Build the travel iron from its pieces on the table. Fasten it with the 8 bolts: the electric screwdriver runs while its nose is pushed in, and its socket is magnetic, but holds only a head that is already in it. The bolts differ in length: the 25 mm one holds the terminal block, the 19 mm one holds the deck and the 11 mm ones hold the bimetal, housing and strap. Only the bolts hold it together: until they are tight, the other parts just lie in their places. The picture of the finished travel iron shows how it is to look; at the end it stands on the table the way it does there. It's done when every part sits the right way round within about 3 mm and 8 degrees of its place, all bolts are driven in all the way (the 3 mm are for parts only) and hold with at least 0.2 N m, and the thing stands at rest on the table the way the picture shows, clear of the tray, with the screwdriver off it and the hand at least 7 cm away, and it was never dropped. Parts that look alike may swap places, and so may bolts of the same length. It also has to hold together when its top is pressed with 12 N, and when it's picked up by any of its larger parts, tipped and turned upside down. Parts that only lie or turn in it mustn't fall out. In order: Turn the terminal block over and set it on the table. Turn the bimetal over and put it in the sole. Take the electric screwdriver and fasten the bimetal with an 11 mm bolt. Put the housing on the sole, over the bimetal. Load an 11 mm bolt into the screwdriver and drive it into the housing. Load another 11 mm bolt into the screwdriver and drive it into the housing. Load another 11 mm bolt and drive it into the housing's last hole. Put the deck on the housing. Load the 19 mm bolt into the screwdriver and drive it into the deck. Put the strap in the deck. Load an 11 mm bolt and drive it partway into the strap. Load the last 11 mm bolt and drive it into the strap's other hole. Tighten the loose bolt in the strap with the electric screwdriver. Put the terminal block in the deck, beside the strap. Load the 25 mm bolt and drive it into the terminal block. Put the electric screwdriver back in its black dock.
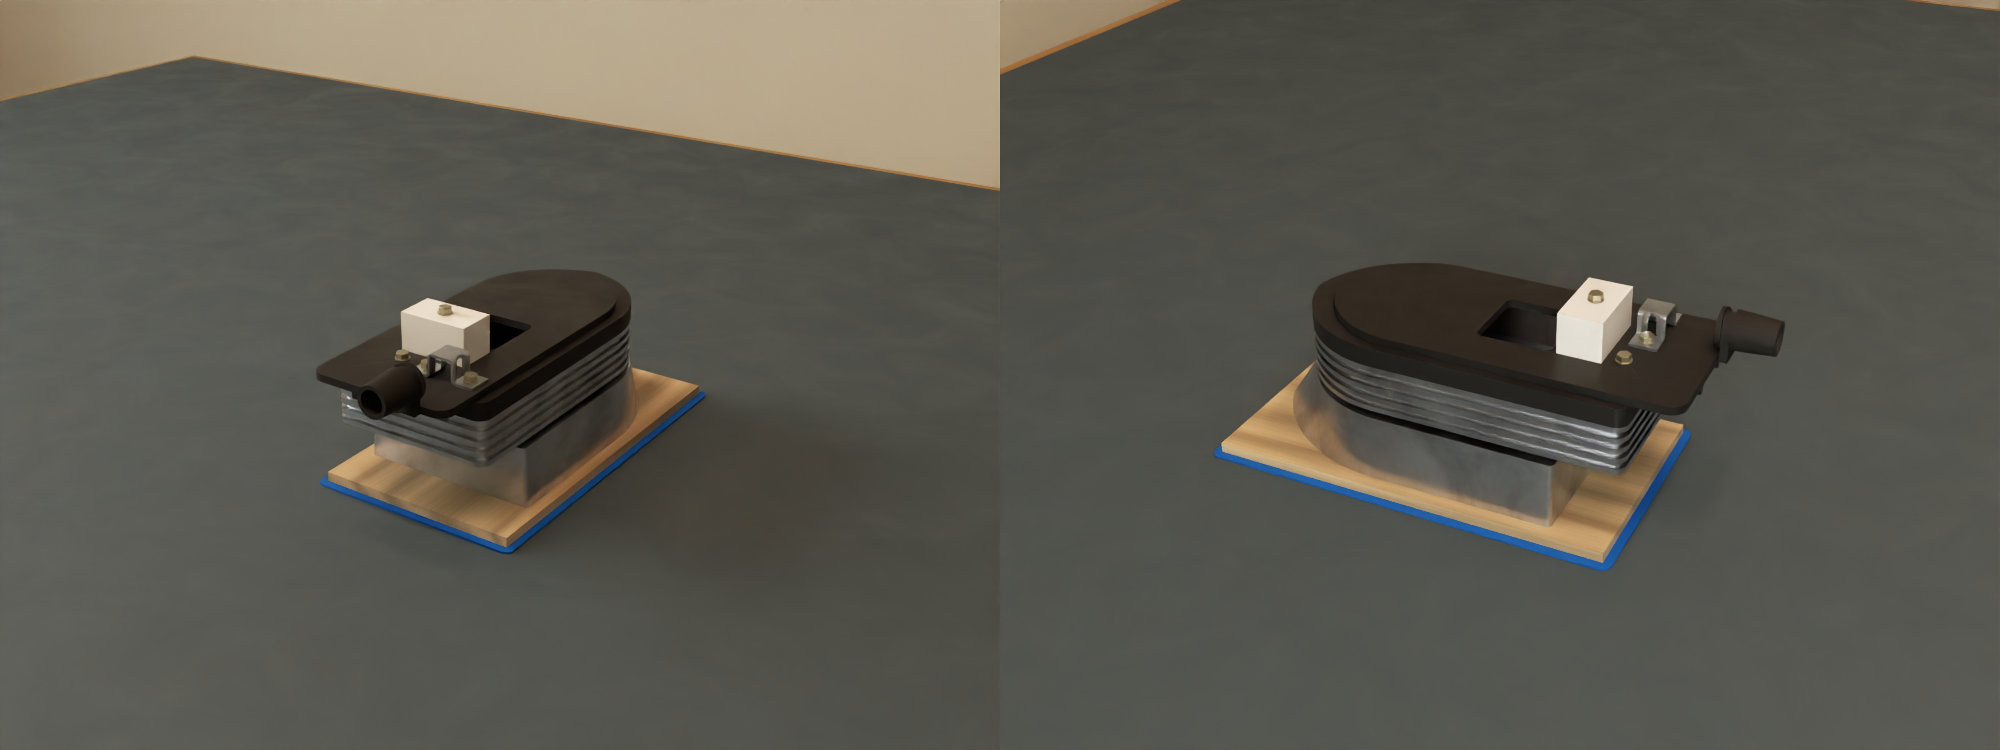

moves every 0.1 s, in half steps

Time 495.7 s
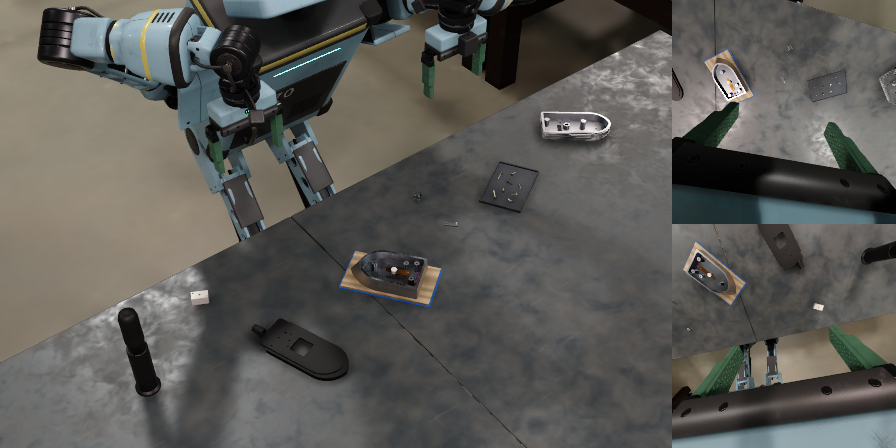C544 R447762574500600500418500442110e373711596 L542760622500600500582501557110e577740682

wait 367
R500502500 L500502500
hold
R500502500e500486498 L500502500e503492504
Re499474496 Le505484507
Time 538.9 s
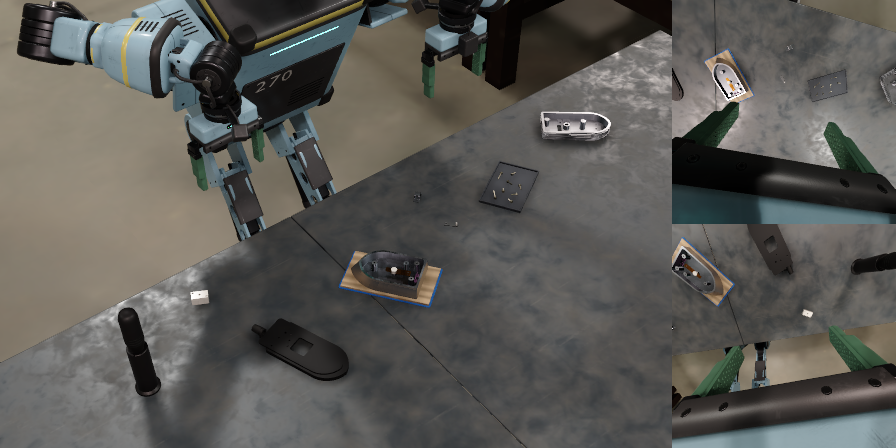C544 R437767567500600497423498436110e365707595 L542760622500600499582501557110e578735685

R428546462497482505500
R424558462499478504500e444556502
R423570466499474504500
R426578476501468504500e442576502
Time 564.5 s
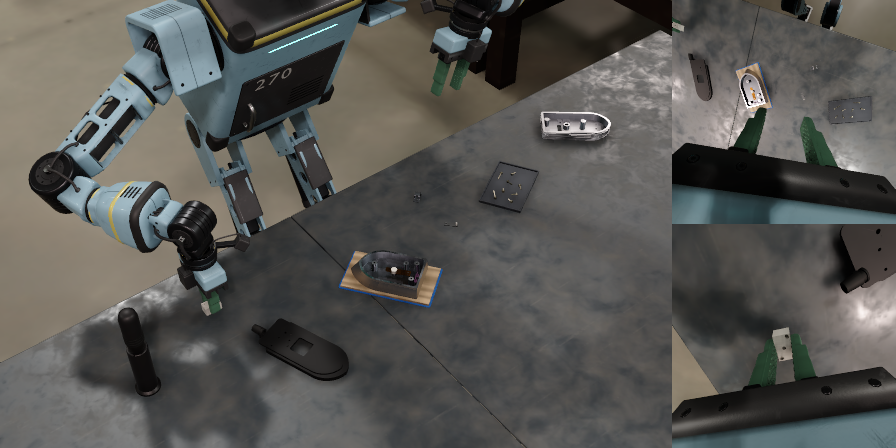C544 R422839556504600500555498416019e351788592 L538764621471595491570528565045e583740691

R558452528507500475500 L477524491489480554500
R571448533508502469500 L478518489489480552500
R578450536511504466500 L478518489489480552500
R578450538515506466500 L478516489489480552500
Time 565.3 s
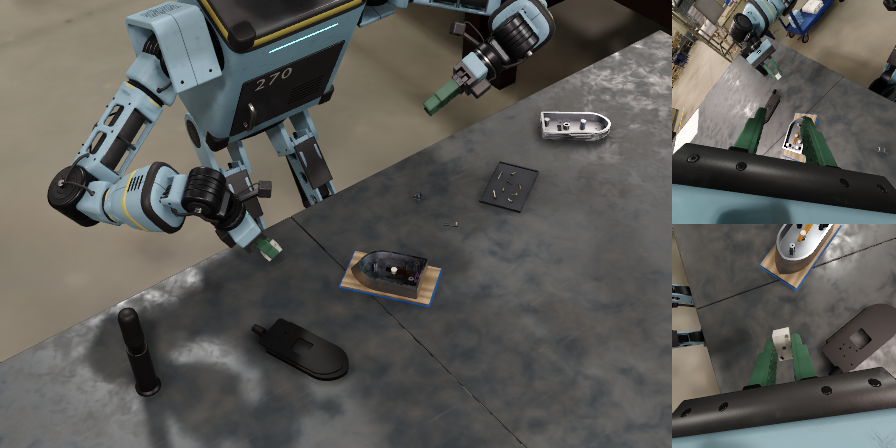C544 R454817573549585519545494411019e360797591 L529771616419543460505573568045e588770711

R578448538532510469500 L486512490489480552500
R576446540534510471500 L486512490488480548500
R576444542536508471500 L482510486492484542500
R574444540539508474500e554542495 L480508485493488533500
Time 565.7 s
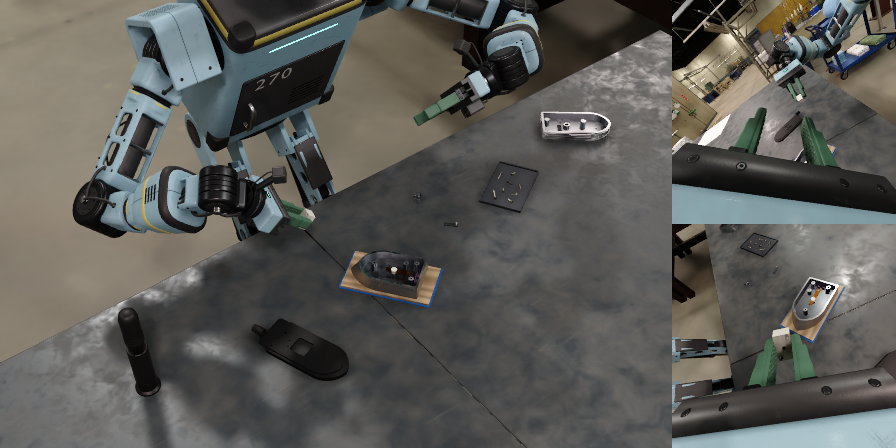C544 R471805582568564535539509408019e371806590 L526774614417510446469573561045e585784718

R572446538543508478500 L477506483495492521500e493534495
R572444538545508478500 L480502485497496510500
R572440538546506480500 L484496490499498504500
R570444539548504483500 L489502495
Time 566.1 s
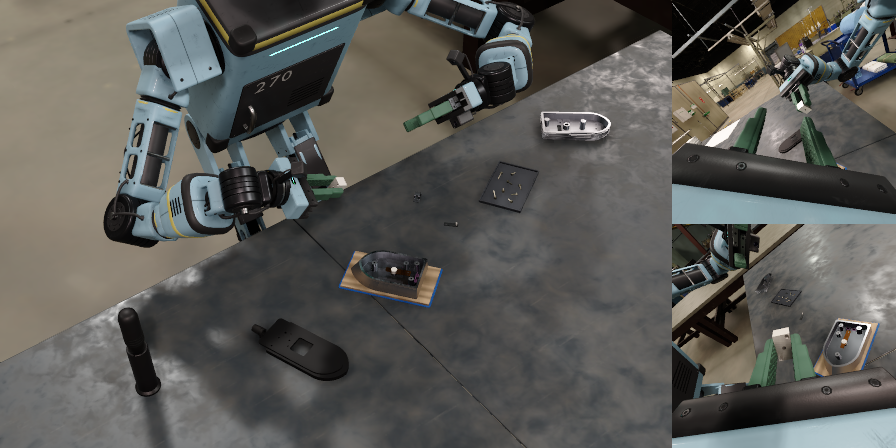C544 R487793590579538548537534413019e385814590 L522775611418500442459571557045e584789716

R570444539549504487500
R570448537547502489500
R570448537547502491500
R563454534542500494500
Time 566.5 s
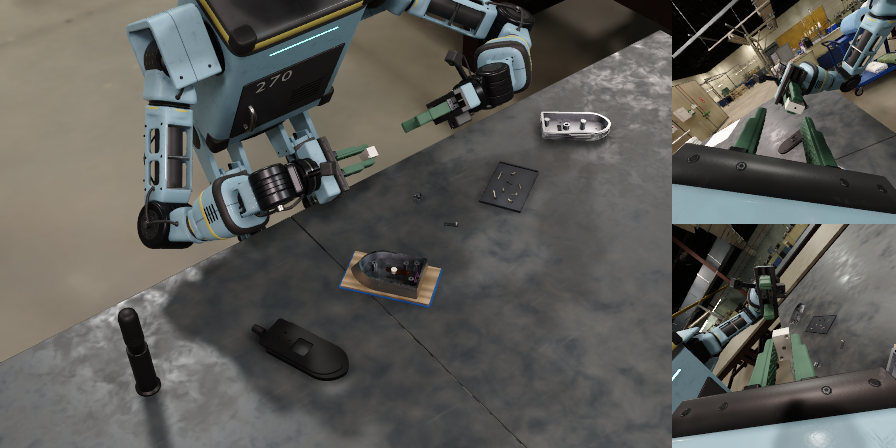C544 R503781599582512556539560430019e400819592 L521775610418500442459571557045e584789716

R555464531532500496500
R542476525520500497500
R526488515510500499500
R513496508
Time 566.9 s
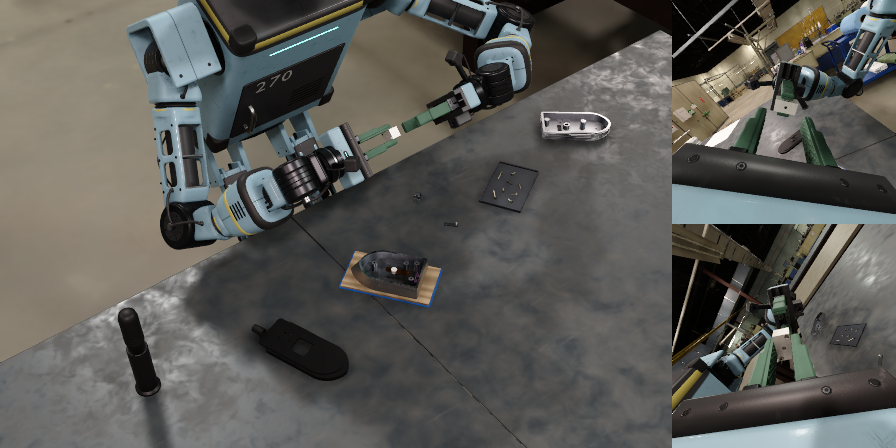C544 R512775604582500558541570442019e410821595 L521775610418500442459571557045e584789716

hold
hold
hold
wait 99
L495500497
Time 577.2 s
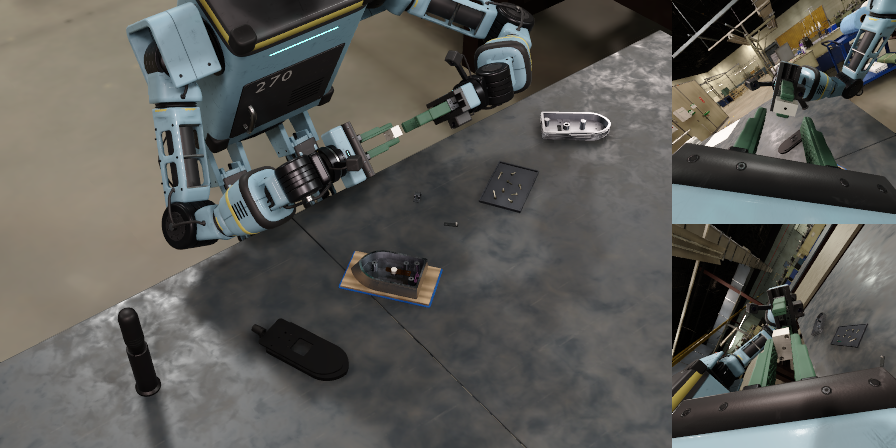C544 R513775605582500558541570442019e410821595 L521775610418500442459571558045e584789716

L491502495
L487502492
L482500488
L478500487
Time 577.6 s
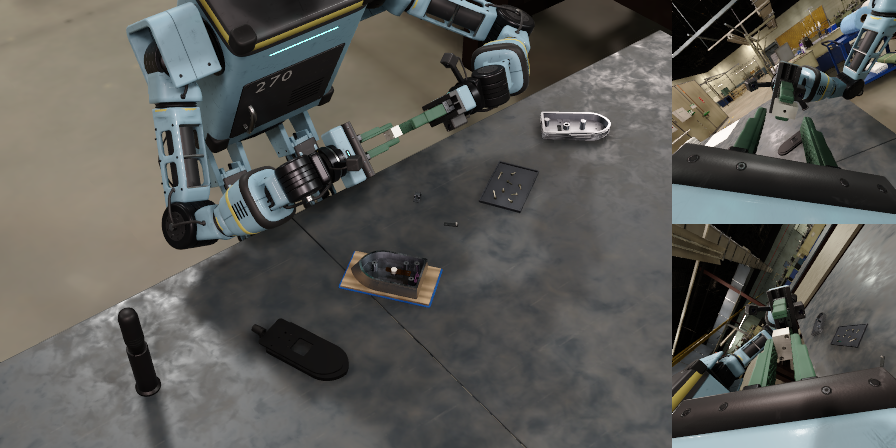C544 R513775605582500558541570442019e410821595 L518775608418500442459571558045e584790713

L478502485
L480502487
L484500488
L487500492
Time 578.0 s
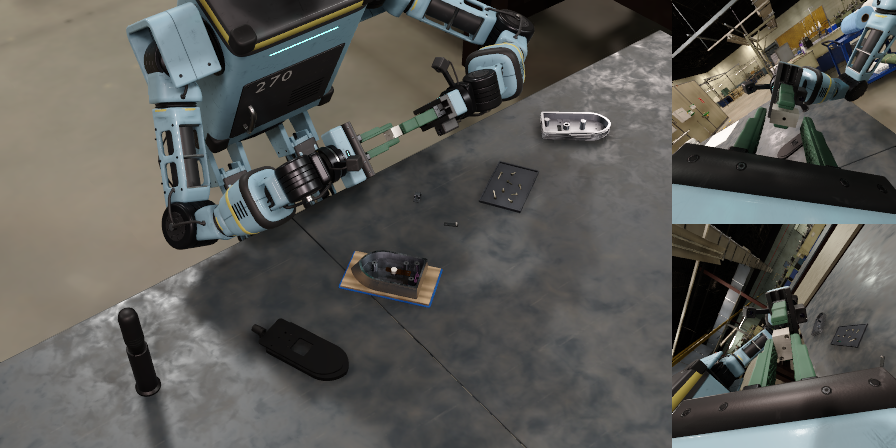C544 R513775605582500558541570442019e410821595 L514775605418500442459571558045e583790709

L489500493
L491500495
L495500497
L498500498
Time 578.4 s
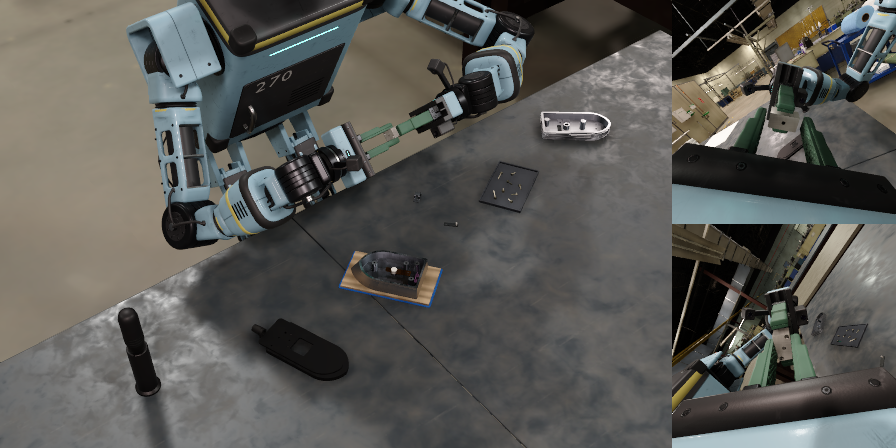C544 R513775605582500558541570442019e410821595 L512775604418500442459571558045e583790707

L500500498500500500484
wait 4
L500500500500500500494
hold
hold
hold
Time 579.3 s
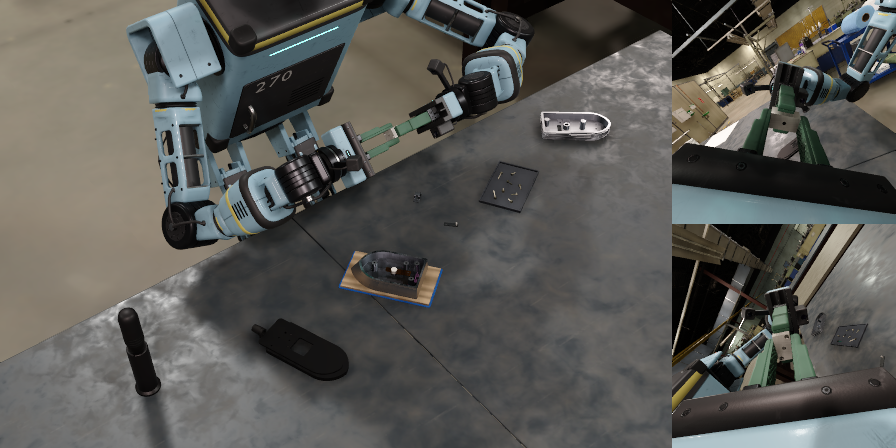C544 R513775605582500558541570442019e410821595 L512775604418500442459571558033e582790707

Le459578494
hold
hold
hold
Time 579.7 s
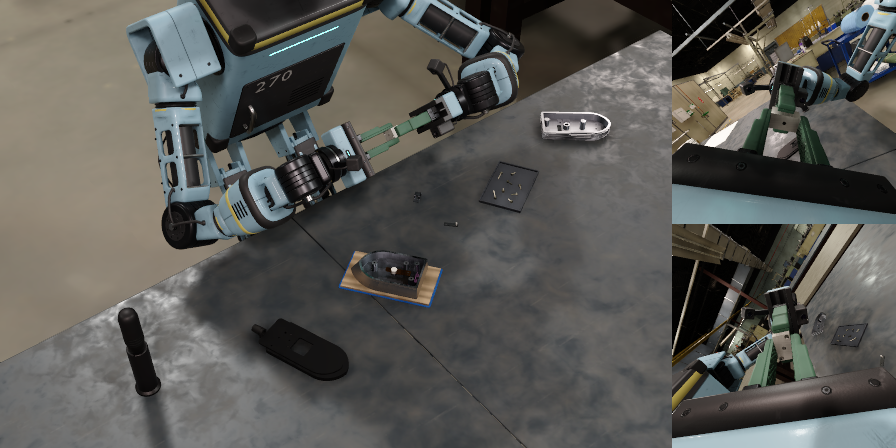C544 R513775605582501558541570442019e410821595 L512775604418500442459571558033e577799706

hold
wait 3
R500500500502502498500
hold
hold
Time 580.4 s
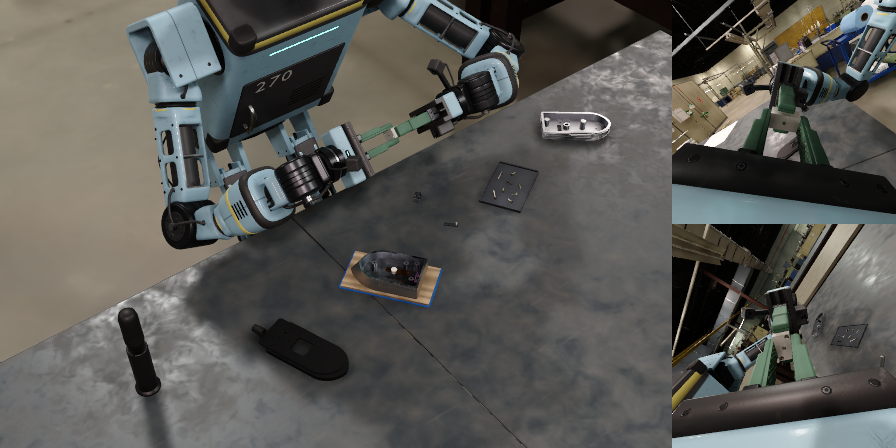C544 R513775605582500557541570442019e410821595 L512775604418500443460571558033e577799706

hold
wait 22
R500500500500500500515
R500500500500500500513
hold
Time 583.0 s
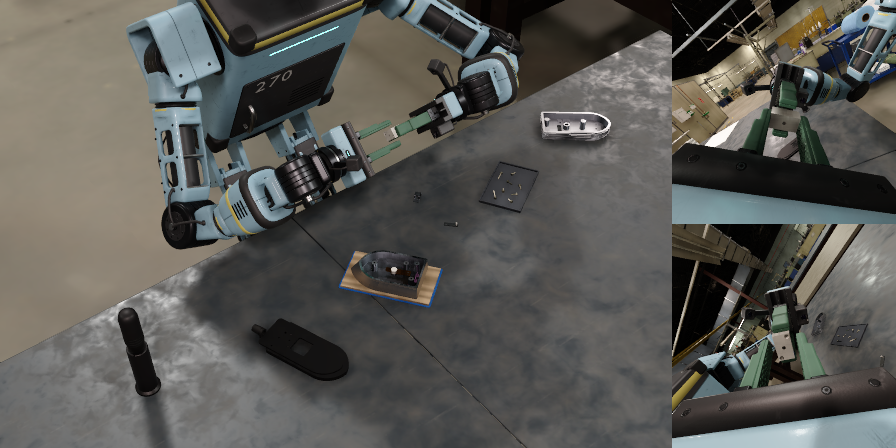C544 R513775605582500558541571442032e410821595 L512775604418500442459571558033e577800706

hold
R500500498
R495500495
R486500490
R478500485
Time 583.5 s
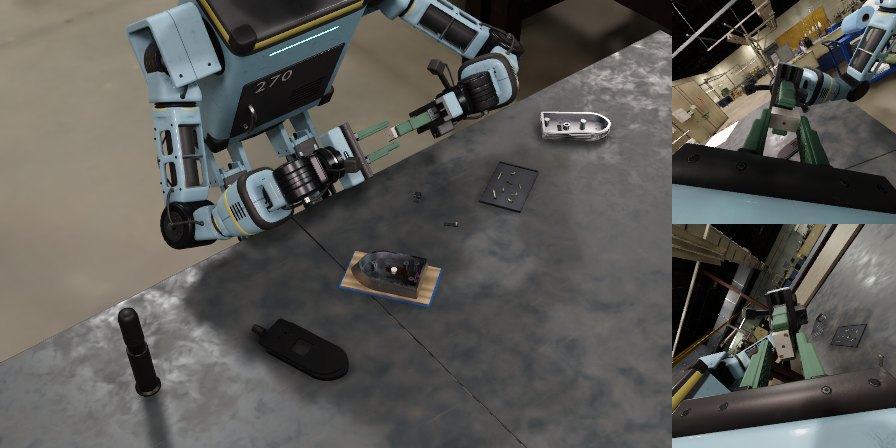C544 R511775604582500557541570442032e409821595 L512775604418500442459571558033e577800706

R471500482 L504506501504498497500
R471500480 L514518500509496495500
R473500482 L528534500518492487500
R480500487 L544554500530486480500
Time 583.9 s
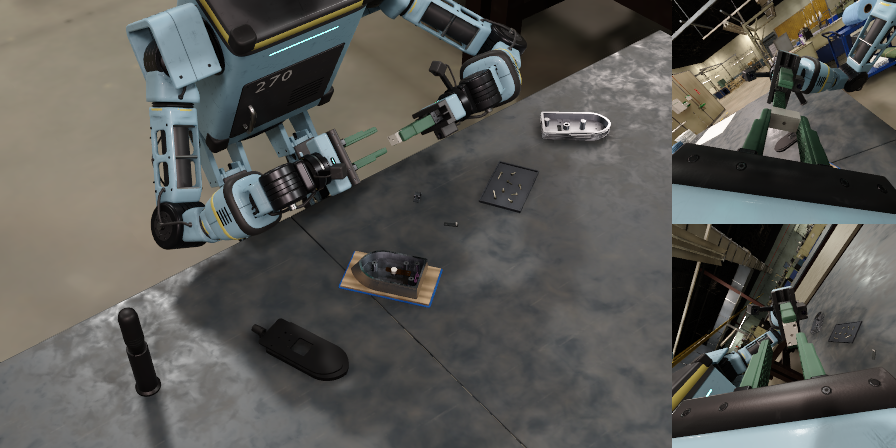C544 R505775599582500557541570442032e404821594 L515779604421508440460568561033e580796708

R489498493 L557568500539482474500
L567578501545480472500
R500500498 L571582504548478469500
L574582508548478469500
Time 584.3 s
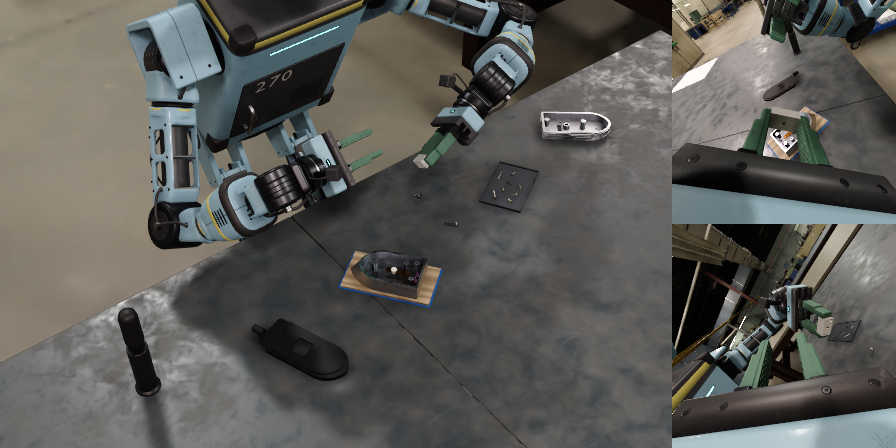C544 R504775598582500557541570442032e403821594 L529796605435543438463553576033e586784712

L574580508548478469500
L574580510548478469500
L572580512548478467500e504468469
L572578512548478467500
